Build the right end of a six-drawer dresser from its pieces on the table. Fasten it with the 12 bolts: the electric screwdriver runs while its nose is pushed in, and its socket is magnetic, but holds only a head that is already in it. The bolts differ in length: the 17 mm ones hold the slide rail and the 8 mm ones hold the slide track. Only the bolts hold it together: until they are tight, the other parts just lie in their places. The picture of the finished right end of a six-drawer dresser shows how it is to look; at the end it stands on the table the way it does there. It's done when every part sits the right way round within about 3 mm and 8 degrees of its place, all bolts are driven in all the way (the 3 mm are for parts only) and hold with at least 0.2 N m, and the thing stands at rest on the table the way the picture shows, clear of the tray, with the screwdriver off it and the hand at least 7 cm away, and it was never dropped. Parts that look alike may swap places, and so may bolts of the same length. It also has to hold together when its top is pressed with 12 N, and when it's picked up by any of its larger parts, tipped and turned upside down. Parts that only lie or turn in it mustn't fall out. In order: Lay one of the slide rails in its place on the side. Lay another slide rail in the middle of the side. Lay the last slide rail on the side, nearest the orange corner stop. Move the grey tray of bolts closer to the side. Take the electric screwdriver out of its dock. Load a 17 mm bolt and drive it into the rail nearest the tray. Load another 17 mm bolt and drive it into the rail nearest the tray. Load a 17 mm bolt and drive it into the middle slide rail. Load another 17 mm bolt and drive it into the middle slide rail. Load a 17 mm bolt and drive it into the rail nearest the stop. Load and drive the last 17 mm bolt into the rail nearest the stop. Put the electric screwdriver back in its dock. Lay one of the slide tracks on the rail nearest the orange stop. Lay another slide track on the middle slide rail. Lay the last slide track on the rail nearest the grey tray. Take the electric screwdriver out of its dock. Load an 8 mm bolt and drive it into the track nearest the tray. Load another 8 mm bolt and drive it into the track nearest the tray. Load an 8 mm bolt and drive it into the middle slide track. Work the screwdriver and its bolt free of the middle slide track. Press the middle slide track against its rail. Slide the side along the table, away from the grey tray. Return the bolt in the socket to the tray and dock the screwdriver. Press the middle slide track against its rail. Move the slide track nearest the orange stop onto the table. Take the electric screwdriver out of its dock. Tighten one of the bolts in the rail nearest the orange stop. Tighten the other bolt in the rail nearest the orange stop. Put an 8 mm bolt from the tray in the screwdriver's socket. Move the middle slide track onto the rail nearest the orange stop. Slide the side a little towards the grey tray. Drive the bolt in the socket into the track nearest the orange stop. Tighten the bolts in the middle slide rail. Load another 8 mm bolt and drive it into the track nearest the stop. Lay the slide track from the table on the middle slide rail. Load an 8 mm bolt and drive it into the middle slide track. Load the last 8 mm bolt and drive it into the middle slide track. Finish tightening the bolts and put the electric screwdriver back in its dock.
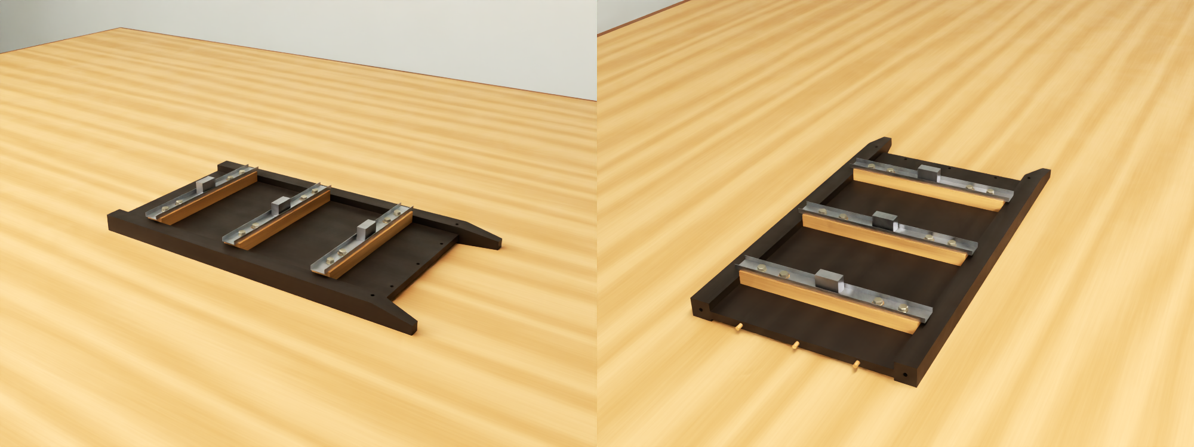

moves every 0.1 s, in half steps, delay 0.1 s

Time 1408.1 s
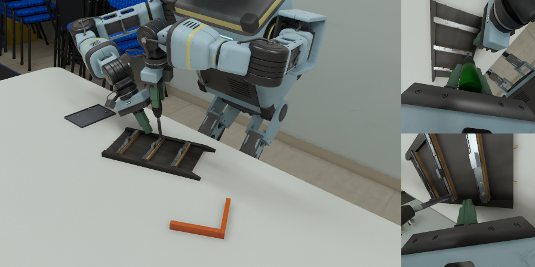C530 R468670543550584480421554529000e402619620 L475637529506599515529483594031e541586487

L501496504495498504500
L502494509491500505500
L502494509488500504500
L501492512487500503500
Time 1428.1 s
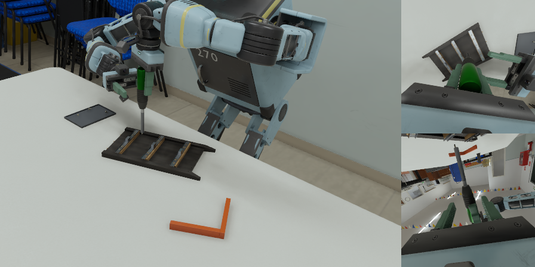C530 R459632533552500415585500552060e407635653 L466627525495600497448500586031e537574491

hold
hold
hold
hold
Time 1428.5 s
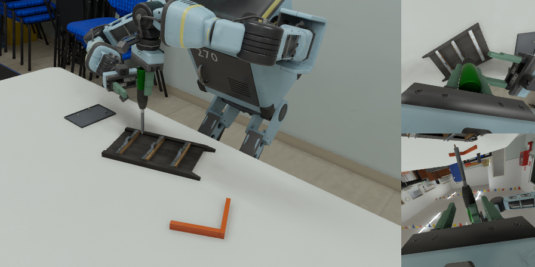C530 R459632533552500415585500552060e407635653 L466627525495600497448500586031e537574491

hold
hold
hold
hold
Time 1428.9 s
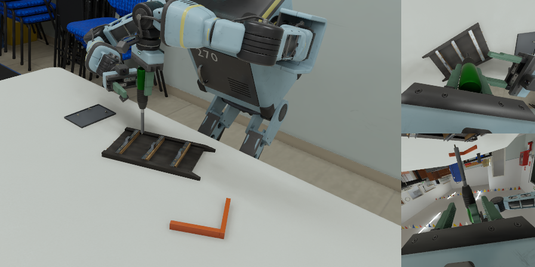C530 R459632533552500415585500552060e407635653 L466627525495600497448500586031e537574491

hold
hold
hold
hold
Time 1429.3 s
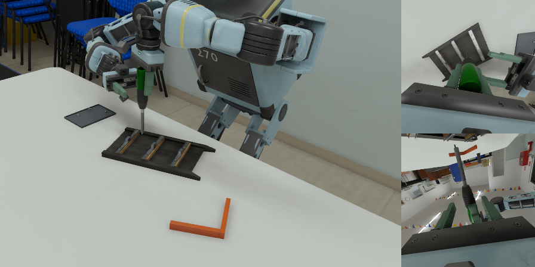C530 R459632533552500415585500552060e407635653 L466627525495600497448500586031e537574491

hold
hold
hold
hold
